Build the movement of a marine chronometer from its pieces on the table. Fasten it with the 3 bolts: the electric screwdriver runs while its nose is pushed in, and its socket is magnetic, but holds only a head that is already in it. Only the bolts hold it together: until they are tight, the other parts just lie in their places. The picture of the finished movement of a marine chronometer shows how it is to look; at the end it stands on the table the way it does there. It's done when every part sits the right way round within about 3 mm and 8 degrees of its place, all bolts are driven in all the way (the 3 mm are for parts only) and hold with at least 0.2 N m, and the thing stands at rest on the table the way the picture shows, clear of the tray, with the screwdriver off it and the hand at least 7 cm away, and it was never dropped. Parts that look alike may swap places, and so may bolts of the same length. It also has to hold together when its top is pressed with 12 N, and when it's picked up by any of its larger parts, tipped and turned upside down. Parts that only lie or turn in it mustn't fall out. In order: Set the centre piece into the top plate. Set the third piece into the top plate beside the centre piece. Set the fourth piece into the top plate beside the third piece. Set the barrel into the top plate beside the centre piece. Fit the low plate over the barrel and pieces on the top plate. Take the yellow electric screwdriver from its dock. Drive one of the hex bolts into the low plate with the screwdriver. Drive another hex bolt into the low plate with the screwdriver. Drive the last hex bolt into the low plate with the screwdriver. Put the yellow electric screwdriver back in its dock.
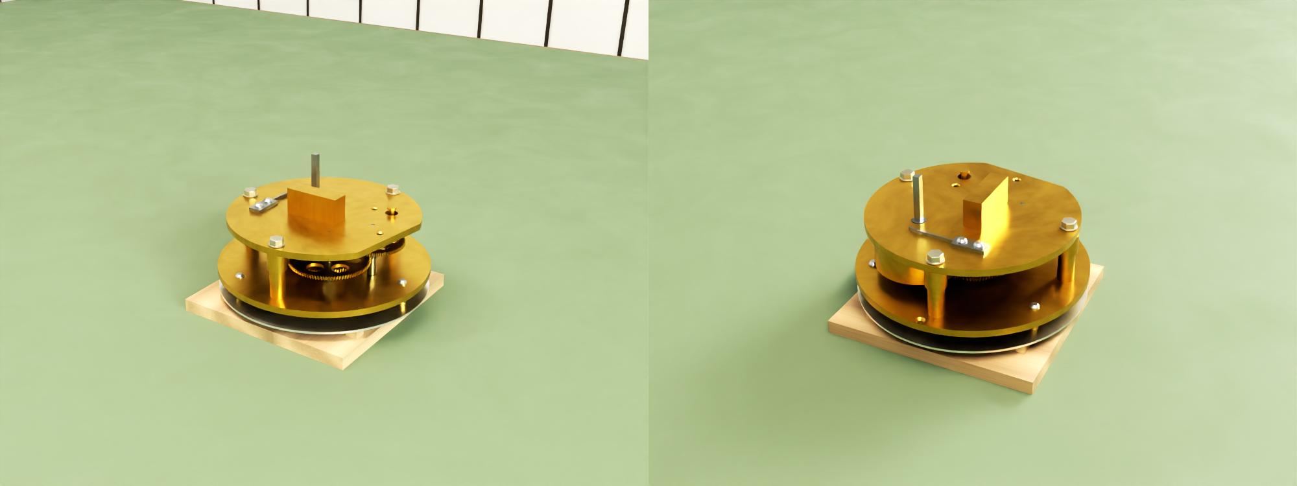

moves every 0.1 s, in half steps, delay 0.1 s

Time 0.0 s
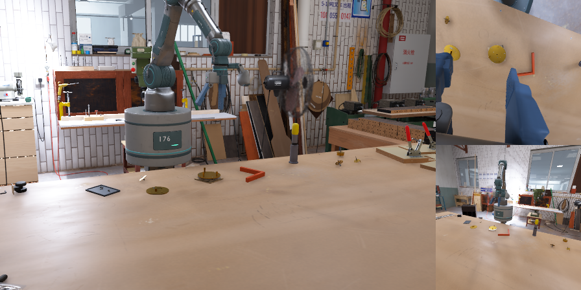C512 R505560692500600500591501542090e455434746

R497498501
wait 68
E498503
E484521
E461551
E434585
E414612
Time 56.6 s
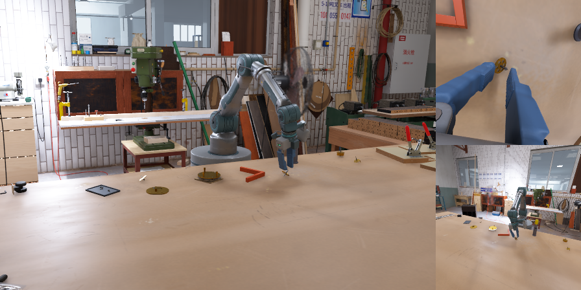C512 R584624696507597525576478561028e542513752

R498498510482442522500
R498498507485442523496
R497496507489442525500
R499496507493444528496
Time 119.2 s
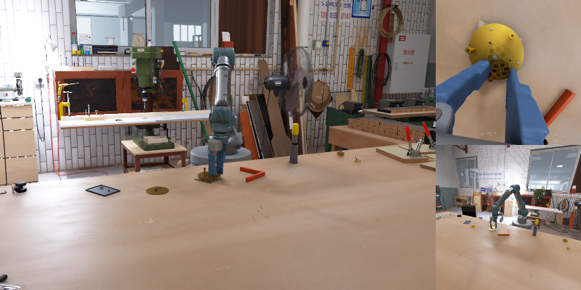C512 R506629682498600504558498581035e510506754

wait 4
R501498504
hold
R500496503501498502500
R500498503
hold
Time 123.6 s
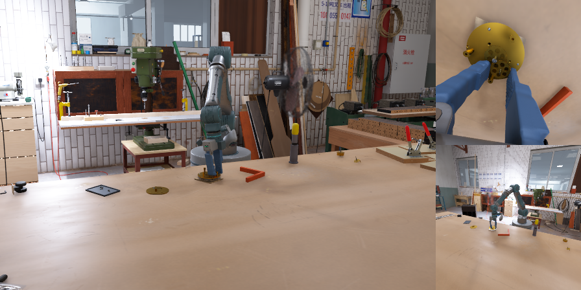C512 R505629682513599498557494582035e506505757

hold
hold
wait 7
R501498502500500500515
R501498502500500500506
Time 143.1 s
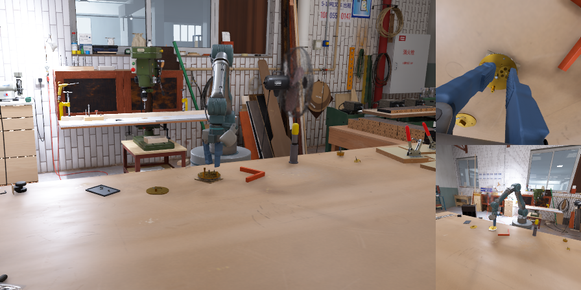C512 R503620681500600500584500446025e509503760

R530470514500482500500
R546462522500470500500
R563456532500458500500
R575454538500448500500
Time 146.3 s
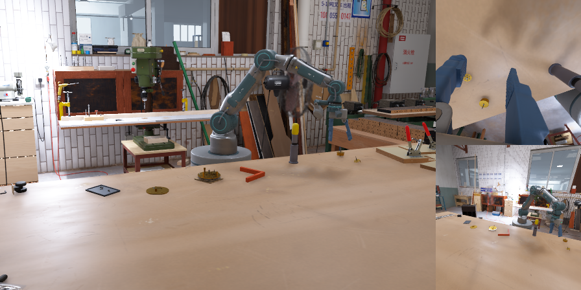C512 R647604747499600498403499524073e566509785

R592526543500436498500
R588532542500440498505
R574540537500448498500
R561546528500456498500
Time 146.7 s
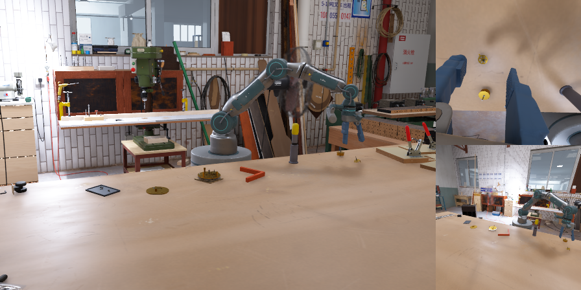C512 R667610756499600499403499477073e581520786

R544544521501468498497
R527538513499480497500
R513526506
R503514504499498497500
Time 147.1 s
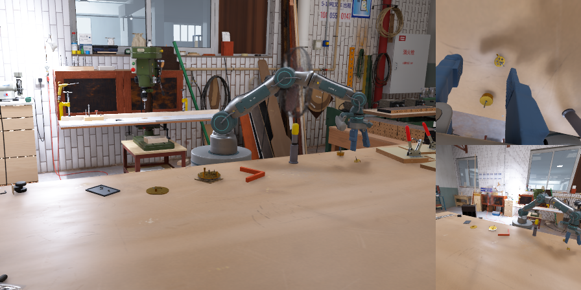C512 R678620760499600499412499453077e590530787

R499504502
R497498501500500500500
hold
R497498501
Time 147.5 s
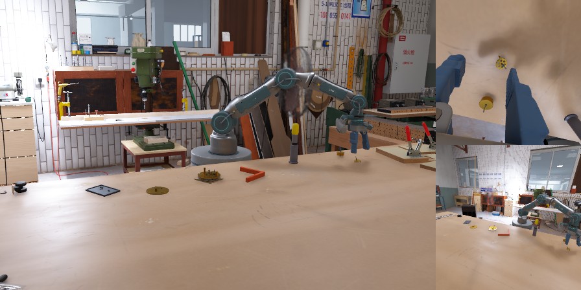C512 R678622761500600498412499452075e591531787

hold
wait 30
R499500502
R499508502
R499516502
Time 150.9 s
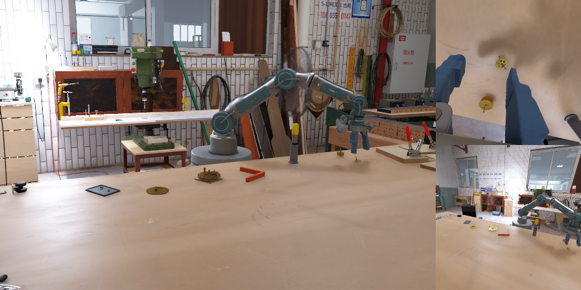C512 R678623761500600498412499452075e591531787

R500522504503498499500
R502518505
R505512507
R509504509
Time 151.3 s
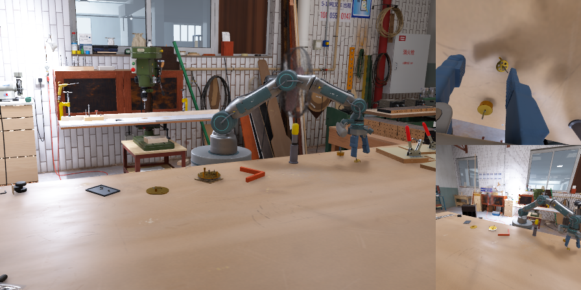C512 R679627761500600500413500451075e592533787

R513502509
R515498510
R515496510
R514494508
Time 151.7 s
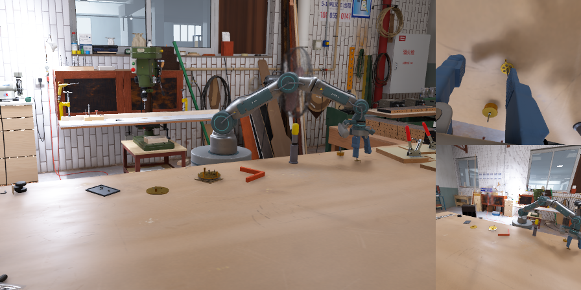C512 R682628763500600499413500451075e594535787

R513496509
R512498511
R514498512
R513500509
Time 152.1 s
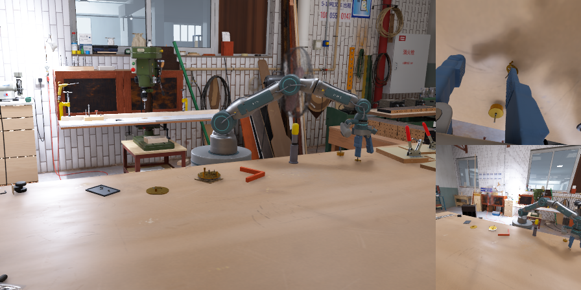C512 R686628765500600499413500452075e596538788

R513500509
R513502509
R513504509
R511506509
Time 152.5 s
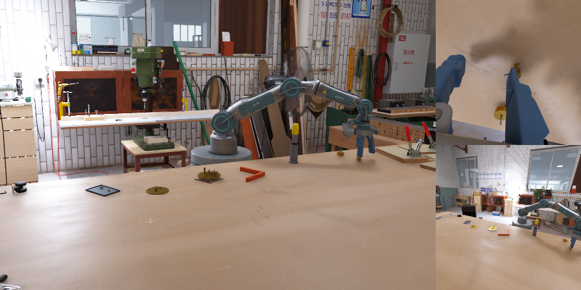C512 R689629767500600499413500452075e599542789

R508504507
R504504505
R505500503
R504496505
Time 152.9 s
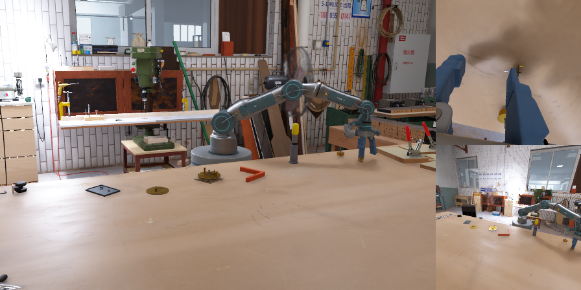C512 R691631768500600499413500452075e601545789

R504490505
R504482505
R503472504
R501470503
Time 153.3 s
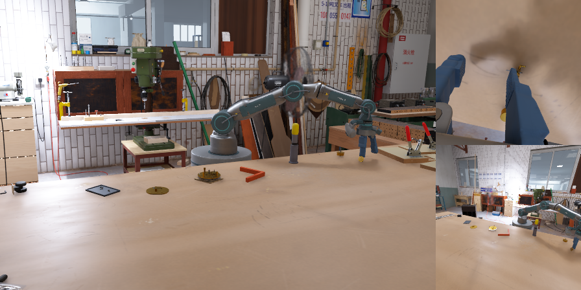C512 R693628769500600499412500452075e601547790

R501472503
R499482502
hold
R497496501
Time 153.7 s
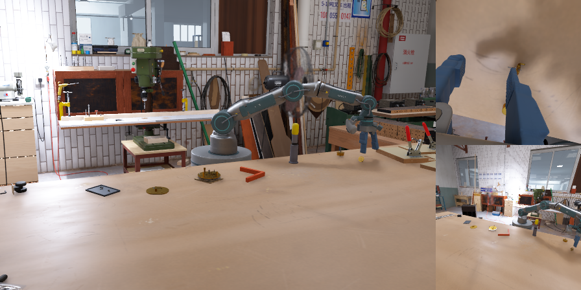C512 R693624769500600499412500452075e601546790

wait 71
R496492500500504500500
R491486500500510500500
R487474500500520500500
R480462499500534500500
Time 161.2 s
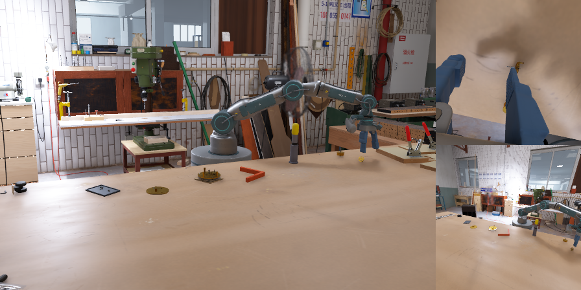C512 R693623769500600500410500456075e601546790

R474450495500546500500
R469442493500556500500
R465438493500560500500
R464440497500562500500
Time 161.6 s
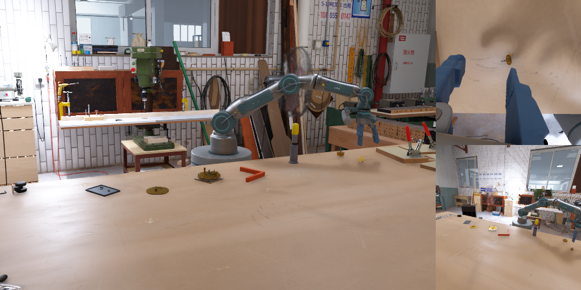C512 R688612768500600500400500491075e596538790

R462442495500564500500
R463442493500564500500
R463442491500564500500
R466442494500564500500
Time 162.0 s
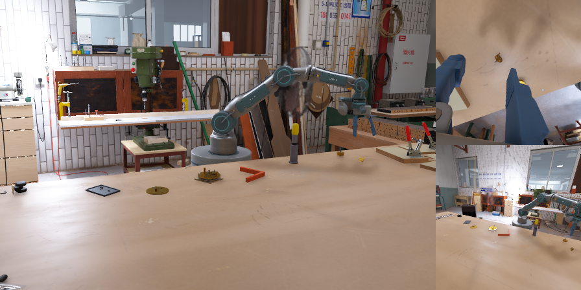C512 R680600766501600499407501538075e589527790

R464444495500564500500
R462444493500564500500
R465450492500560500500
R472458495501552501500
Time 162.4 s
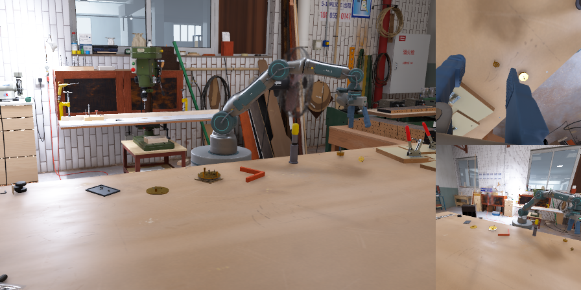C512 R673589765501600499435502576075e582520791

R477468497502540501500
R482476498500528500500
R487484500500516500500
hold
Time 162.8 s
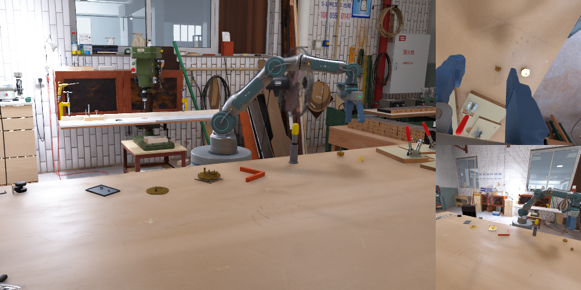C512 R669583764501600499458501591075e578516791

hold
hold
hold
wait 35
R499502502
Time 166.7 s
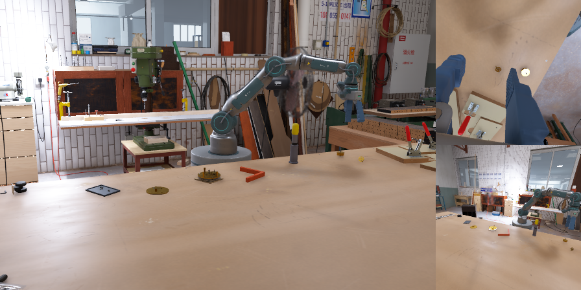C512 R669583764501600499459501591075e577515791

R501510503501496498494
R509526504503492499500
R517542506503488499486
R526564506503482499500
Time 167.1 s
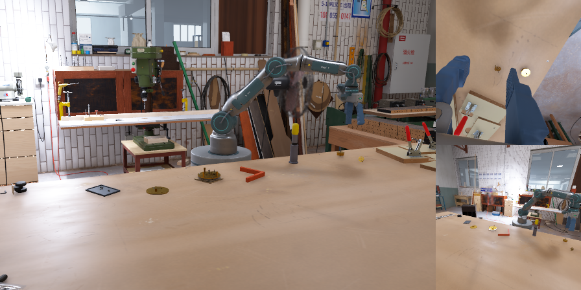C512 R670587764501600501455500590060e578516790

R528576507503478499487
R531586506505478498500
R534590506505478499493
R533588505504478498500
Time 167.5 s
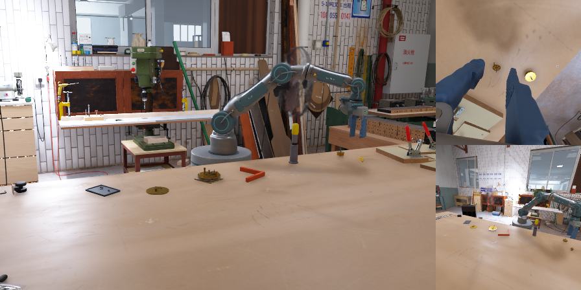C512 R677604765500600504442497581038e585524789

R530582506502480497500
R524568505502484497500
R516554506503490497500
R509536502503494497500
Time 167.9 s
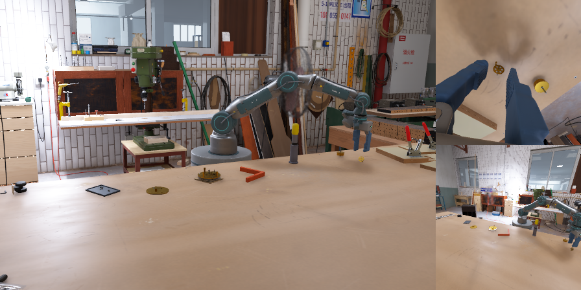C512 R684622766501600506431496572039e593534787

R503520503501496499503
R499508501
hold
R497496500499500499495
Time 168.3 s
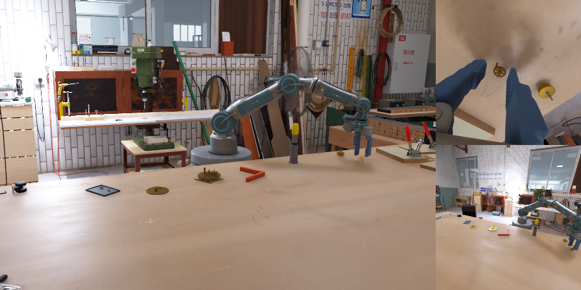C512 R685626767501600507430496571042e595537787

R499496501
hold
hold
hold
